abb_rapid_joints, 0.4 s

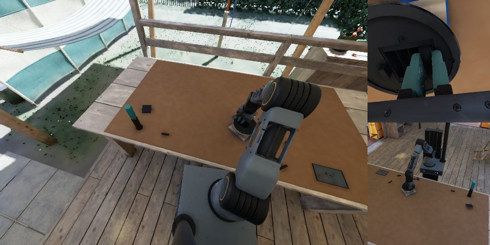R joints 16 41 98 0 40 28, 522 -135 77, 1 0 -100, 70 72 0, 13. Torso joints 480. Base. Head 8 56. Camera 11 176 736, 55 8 -83, 14 -99 0
MoveAbsJ [16.2,41.0,98.3,-0.3,40.0,28.1], vmax, fine, tool0;
g_MoveTo 13.0;
Set_torso [480.0];
Set_base [0.0,0.0,0.0];
Set_head [7.9,56.0];

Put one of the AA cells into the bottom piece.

MoveAbsJ [16.3,41.2,98.1,-0.1,40.2,27.9], vmax, fine, tool0;
g_MoveTo 28.0;
